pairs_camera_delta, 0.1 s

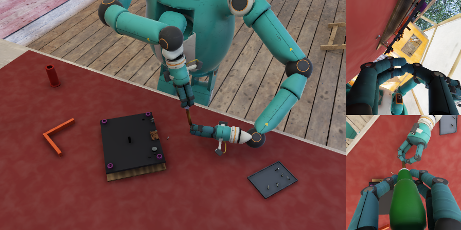R 37 -49 1037, 18 74 65, 37 56 -74, 17, tips 0 -17 145, 12 21 146, -12 14 146. L 63 48 1122, -98 -14 13, -11 -16 -98, 0, tips 0 4 129, 12 -3 130, -12 -3 130. Base. Camera 918, 1 -71 -70

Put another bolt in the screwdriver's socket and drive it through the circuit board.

R: position x=+0 y=+1 z=+2 grip=-15 thumb thumb_x=+0 thumb_y=+21 thumb_z=-10 index index_x=+0 index_y=-23 index_z=-10 middle middle_x=+0 middle_y=-12 middle_z=-5 | L: position x=+0 y=+0 z=+0 thumb thumb_x=+0 thumb_y=-3 thumb_z=-2 index index_x=+0 index_y=+3 index_z=-1 middle middle_x=+0 middle_y=+3 middle_z=-2 | base forward=+0 left=+0 turn_left=+0.0
